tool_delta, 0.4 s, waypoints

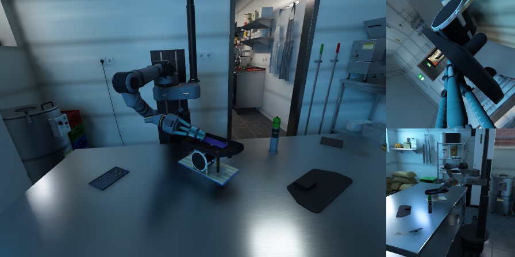R 28 366 816, 89 24 -38, -22 97 10, 12. Base. Camera 512, -2 37 93, 100 5 0

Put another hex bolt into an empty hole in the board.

R500506502500500500496 B500500500
